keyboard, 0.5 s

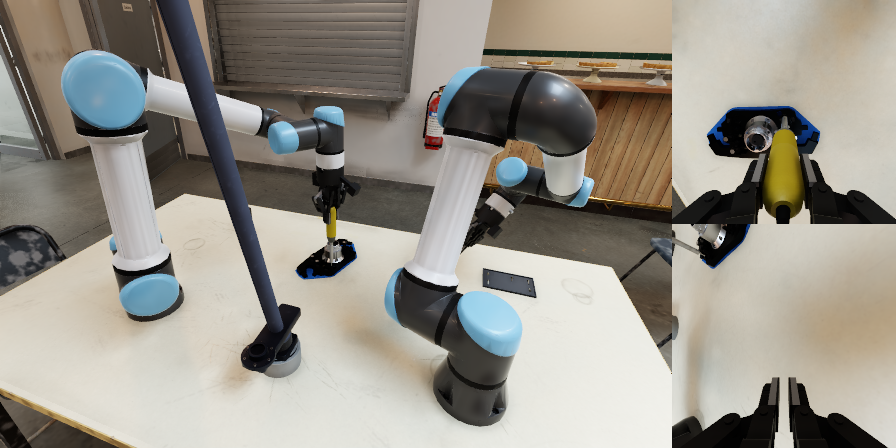R 396 593 939, -61 77 -19, 57 60 57, 8. L -10 471 921, 2 100 1, -63 2 -78, 29. Camera 682, 0 48 88, 100 -1 0

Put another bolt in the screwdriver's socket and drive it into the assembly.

R> d59 f2 s21 k7 e21 l17 L> x9
